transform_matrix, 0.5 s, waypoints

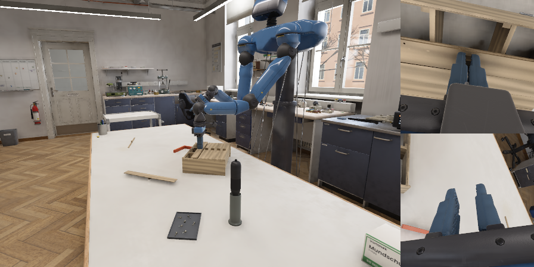R 574 -82 287, 78 26 -57, 63 -31 71, 26. L 623 143 108, -1 0 -100, -57 -82 1, 7. Base. Camera 1129 1381 501, -37 -90 -23, -92 38 -2
right matrix: -0.008 0.629 0.777 0.574 0.916 -0.308 0.259 -0.082 0.402 0.714 -0.573 0.287; gripper: 0.026
left matrix: 0.820 -0.573 -0.006 0.623 -0.573 -0.820 -0.003 0.143 -0.004 0.006 -1.000 0.108; gripper: 0.007
base: 0.000 0.000 0.000

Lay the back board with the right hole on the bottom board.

left matrix: 0.820 -0.573 -0.005 0.624 -0.573 -0.820 -0.003 0.143 -0.003 0.006 -1.000 0.102; gripper: 0.000
